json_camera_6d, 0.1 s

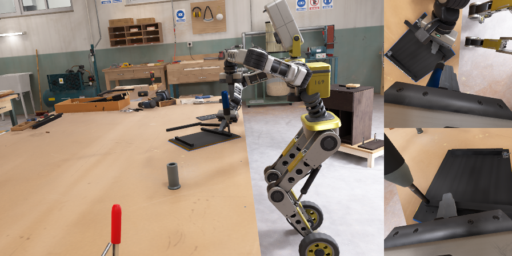R 153 11 1780, -40 77 -49, -83 -8 56, 0. L 202 -159 1717, 7 96 27, 94 3 -35, 0. Base. Camera 521, -8 -96 -26
{"right": {"position": [0.153, 0.011, 1.780], "rotation": [-0.390, -0.631, -0.670, -0.827, -0.080, 0.557], "gripper": 0.000}, "left": {"position": [0.202, -0.159, 1.717], "rotation": [0.339, -0.282, 0.897, 0.938, 0.026, -0.347], "gripper": 0.000}, "base": [0.000, 0.000, 0.000]}

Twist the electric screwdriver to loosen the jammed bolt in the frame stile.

{"right": {"position": [0.154, 0.030, 1.789], "rotation": [-0.414, -0.600, -0.684, -0.822, -0.077, 0.565], "gripper": 0.000}, "left": {"position": [0.213, -0.156, 1.710], "rotation": [0.175, -0.308, 0.935, 0.981, -0.025, -0.192], "gripper": 0.000}, "base": [0.000, 0.000, 0.000]}
